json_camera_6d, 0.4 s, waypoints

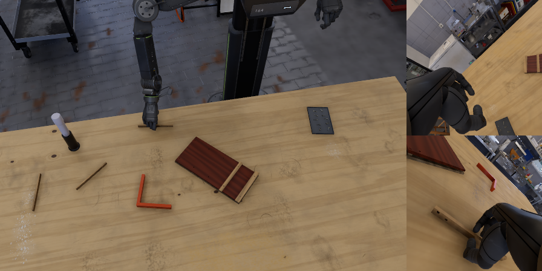R -211 -40 1456, 0 62 79, -6 78 -62, 5, tips 15 26 90, 15 52 92, 6 37 62, -9 34 55, -18 33 50. L 377 -360 1067, 0 55 84, -18 -82 54, 11, tips 14 -23 90, 14 -56 92, 5 -36 62, -9 -34 55, -18 -33 50. Base. Camera 1200, 1 -55 -84
{"right": {"position": [-0.211, -0.040, 1.456], "rotation": [0.998, 0.050, -0.034, -0.060, 0.784, -0.618], "gripper": 0.005, "thumb": [0.015, 0.026, 0.090], "index": [0.015, 0.052, 0.092], "middle": [0.006, 0.037, 0.062], "ring": [-0.009, 0.034, 0.055], "little": [-0.018, 0.033, 0.050]}, "left": {"position": [0.377, -0.360, 1.067], "rotation": [-0.984, 0.148, -0.100, -0.178, -0.824, 0.538], "gripper": 0.011, "thumb": [0.014, -0.023, 0.090], "index": [0.014, -0.056, 0.092], "middle": [0.005, -0.036, 0.062], "ring": [-0.009, -0.034, 0.055], "little": [-0.018, -0.033, 0.050]}, "base": [0.000, 0.000, 0.000]}

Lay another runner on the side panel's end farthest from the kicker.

{"right": {"position": [-0.212, -0.037, 1.460], "rotation": [0.998, 0.052, -0.034, -0.062, 0.784, -0.618], "gripper": 0.005, "thumb": [0.015, 0.028, 0.090], "index": [0.015, 0.051, 0.091], "middle": [0.006, 0.037, 0.062], "ring": [-0.009, 0.034, 0.055], "little": [-0.018, 0.033, 0.050]}, "left": {"position": [0.378, -0.360, 1.066], "rotation": [-0.984, 0.148, -0.100, -0.178, -0.823, 0.539], "gripper": 0.011, "thumb": [0.014, -0.023, 0.090], "index": [0.014, -0.056, 0.091], "middle": [0.005, -0.036, 0.063], "ring": [-0.009, -0.034, 0.055], "little": [-0.018, -0.032, 0.050]}, "base": [0.000, 0.000, 0.000]}
